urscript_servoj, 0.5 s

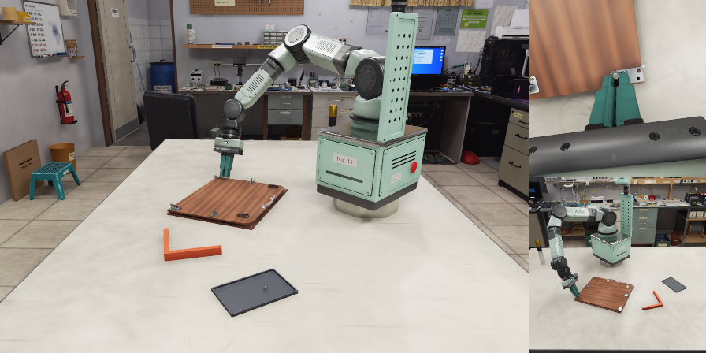R joints 14 73 43 94 -37 34 102, 455 176 31, -16 35 -92, 90 43 0, 6. Camera -596 1012 487, 67 -66 -33, -70 -72 1
servoj([0.2521, 1.2748, 0.7488, 1.6334, -0.6383, 0.5946, 1.7785])
rq_move(239)

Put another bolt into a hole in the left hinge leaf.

servoj([0.2365, 1.2574, 0.7231, 1.6344, -0.5878, 0.5841, 1.7449])
rq_move(228)
